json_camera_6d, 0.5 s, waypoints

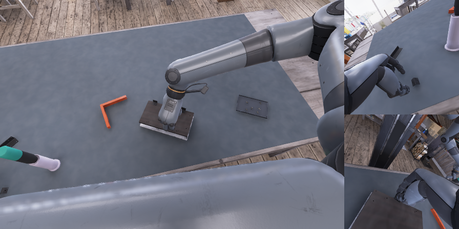R 1 41 633, 0 45 89, -43 80 -41, 0, tips 17 40 123, 24 54 124, 6 53 124, -14 42 56. L -686 279 585, 18 43 88, 29 84 -47, 21, tips 17 -20 124, 26 -72 125, 6 -44 75, -13 -40 67. Base. Camera 692, 0 -46 -89
{"right": {"position": [0.001, 0.041, 0.633], "rotation": [0.901, 0.387, -0.197, -0.434, 0.803, -0.409], "gripper": 0.000, "thumb": [0.017, 0.040, 0.123], "index": [0.024, 0.054, 0.124], "middle": [0.006, 0.053, 0.124], "ring": [-0.014, 0.042, 0.056]}, "left": {"position": [-0.686, 0.279, 0.585], "rotation": [0.941, -0.337, -0.023, 0.288, 0.837, -0.466], "gripper": 0.021, "thumb": [0.017, -0.020, 0.124], "index": [0.026, -0.072, 0.125], "middle": [0.006, -0.044, 0.075], "ring": [-0.013, -0.040, 0.067]}, "base": [0.000, 0.000, 0.000]}

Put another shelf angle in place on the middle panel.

{"right": {"position": [0.015, 0.063, 0.652], "rotation": [0.952, 0.272, -0.138, -0.305, 0.849, -0.431], "gripper": 0.000, "thumb": [0.019, 0.054, 0.117], "index": [0.023, 0.047, 0.121], "middle": [0.006, 0.047, 0.122], "ring": [-0.013, 0.043, 0.056]}, "left": {"position": [-0.686, 0.278, 0.584], "rotation": [0.941, -0.338, -0.024, 0.288, 0.837, -0.466], "gripper": 0.022, "thumb": [0.017, -0.020, 0.124], "index": [0.025, -0.071, 0.125], "middle": [0.006, -0.044, 0.075], "ring": [-0.013, -0.040, 0.067]}, "base": [0.000, 0.000, 0.000]}
